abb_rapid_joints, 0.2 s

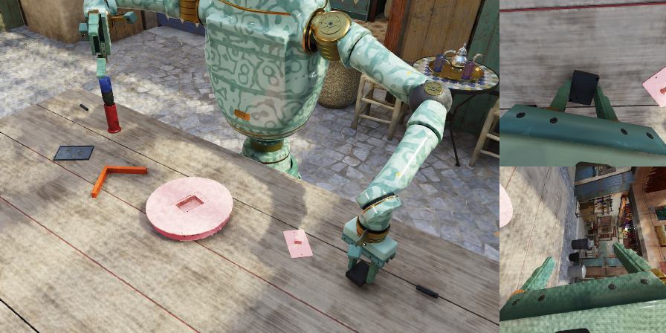R joints 97 75 -81 129 78 -24 117, 513 -173 422, 68 70 -22, 11 19 98, 110. L joints 60 75 -75 80 106 -78 12, 429 541 43, 1 0 -100, -26 -97 -1, 42. Torso joints 310. Base. Camera 1132 703 836, -66 -45 -60, -57 82 1
T_ROB_R: MoveAbsJ [97.4,74.7,-80.8,128.9,77.8,-24.0,116.7], vmax, fine, tool0;
T_ROB_R: g_MoveTo 110.0;
T_ROB_L: MoveAbsJ [60.1,74.9,-75.0,80.0,106.4,-78.4,12.4], vmax, fine, tool0;
T_ROB_L: g_MoveTo 42.4;
Set_torso [309.6];
Set_base [0.0,0.0,0.0];

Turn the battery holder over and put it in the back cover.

T_ROB_R: MoveAbsJ [97.6,74.6,-80.9,128.8,78.6,-24.2,116.2], vmax, fine, tool0;
T_ROB_L: MoveAbsJ [60.2,75.0,-74.9,80.3,106.5,-78.6,12.5], vmax, fine, tool0;
T_ROB_L: g_MoveTo 32.4;
Set_base [0.0,-0.1,0.0];
